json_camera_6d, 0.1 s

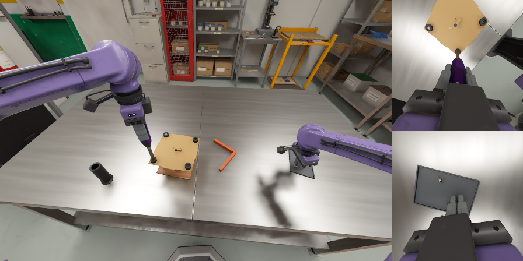R 466 157 641, 31 66 69, 4 71 -70, 6. L -169 5 454, 0 70 71, 29 68 -67, 34. Base. Head -3 45. Camera 583, 0 -71 -71
{"right": {"position": [0.466, 0.157, 0.641], "rotation": [0.951, -0.242, -0.193, 0.039, 0.712, -0.701], "gripper": 0.006}, "left": {"position": [-0.169, 0.005, 0.454], "rotation": [0.956, -0.208, 0.209, 0.295, 0.679, -0.673], "gripper": 0.034}, "base": [0.000, 0.000, 0.000], "head": [-0.046, 0.786]}

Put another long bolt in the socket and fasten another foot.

{"right": {"position": [0.466, 0.157, 0.641], "rotation": [0.951, -0.243, -0.193, 0.039, 0.711, -0.702], "gripper": 0.000}, "left": {"position": [-0.169, 0.007, 0.457], "rotation": [0.956, -0.208, 0.208, 0.294, 0.676, -0.676], "gripper": 0.024}, "base": [0.000, 0.000, 0.000], "head": [-0.049, 0.786]}
